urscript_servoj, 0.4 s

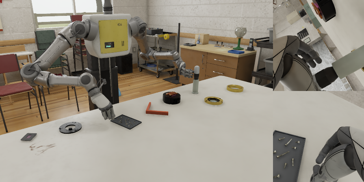R joints 11 57 -41 123 22 -56 66, 531 -269 44, 0 24 -97, 100 0 0, 0, tips 18 41 122, 19 62 124, 7 47 80, -11 44 71. L joints -34 35 21 128 106 -29 -148, 438 457 137, 97 23 -11, -23 97 1, 61, tips 12 -12 134, 25 -90 135, 6 -89 135, -11 -90 131. Torso joints 736. Base. Camera 1480 -739 583, -78 52 -35, 56 83 -2
servoj([0.1897, 0.9992, -0.7187, 2.1524, 0.3869, -0.9763, 1.1514]) # right
rq_move(255) # right
set_thumb([0.018, 0.041, 0.122]) # right
set_index([0.019, 0.062, 0.124]) # right
set_middle([0.007, 0.047, 0.080]) # right
set_ring([-0.011, 0.044, 0.071]) # right
servoj([-0.5991, 0.6151, 0.3585, 2.2339, 1.8436, -0.5018, -2.5766]) # left
rq_move(104) # left
set_thumb([0.012, -0.012, 0.134]) # left
set_index([0.025, -0.090, 0.135]) # left
set_middle([0.006, -0.089, 0.135]) # left
set_ring([-0.011, -0.090, 0.131]) # left
set_torso([0.736])
set_base([0.000, 0.000, 0.0000])

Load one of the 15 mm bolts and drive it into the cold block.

set_index([0.019, 0.061, 0.124]) # right
servoj([-0.5610, 0.6427, 0.3372, 2.2094, 1.8183, -0.4809, -2.5426]) # left
rq_move(132) # left
set_thumb([0.013, -0.018, 0.134]) # left
set_index([0.025, -0.083, 0.135]) # left
set_middle([0.006, -0.083, 0.135]) # left
set_ring([-0.011, -0.084, 0.131]) # left
set_base([0.000, 0.000, -0.0001])
